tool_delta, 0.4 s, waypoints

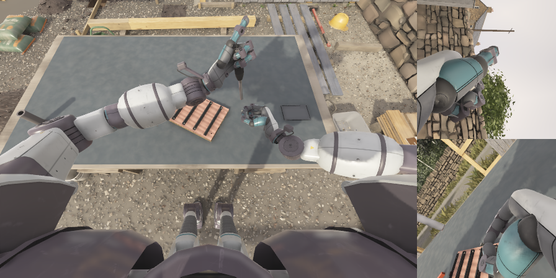R 148 578 363, -92 21 33, 37 20 90, 0, tips 24 49 133, 28 65 135, 9 56 78. L 140 289 382, 67 -62 -41, -52 0 -85, 0, tips 84 -118 98, 31 -44 81, 7 -42 72. Base. Head 0 68. Camera 724, 0 93 38, 100 0 0

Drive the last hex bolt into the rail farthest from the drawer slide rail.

R501501500500500501501t501503498i500499500m500500500 L462509473488504495500t499500500i500498495m501496498 B500500500
